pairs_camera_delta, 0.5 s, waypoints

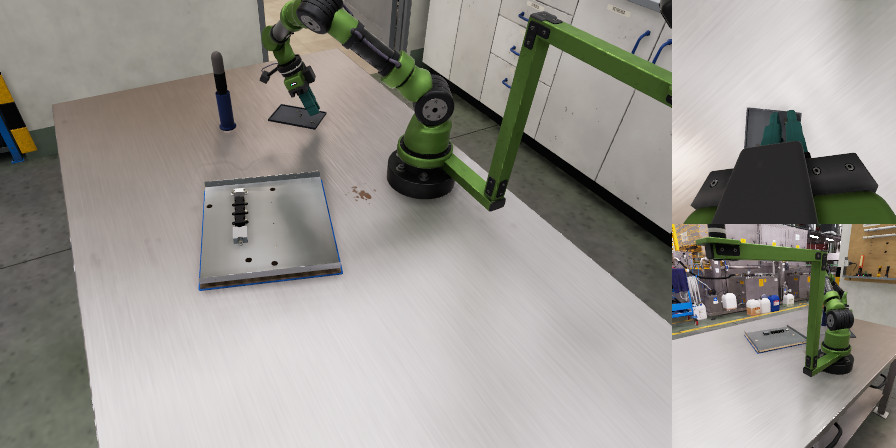R -64 -326 1399, 42 69 59, -6 67 -74, 11. Camera 752, 0 -74 -67

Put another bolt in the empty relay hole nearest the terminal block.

position x=-1 y=+21 z=+21 rotation rx=+0.0 ry=+1.9 rz=+1.6 grip=-1
